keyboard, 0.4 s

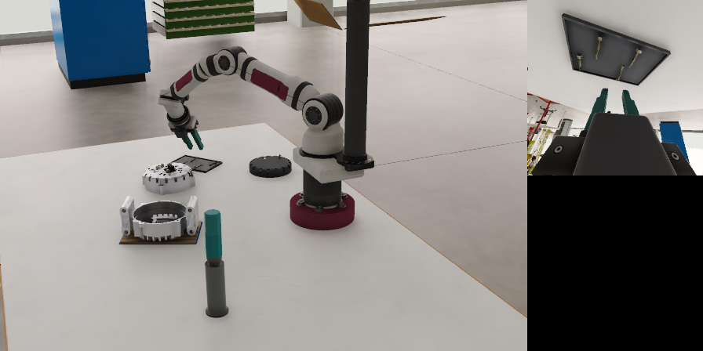R -237 748 2198, 22 80 56, -95 4 32, 26. Camera 1561, -1 36 93, 100 2 0

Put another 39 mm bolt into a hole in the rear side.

> d1 f2 w8 i3 e7 j1
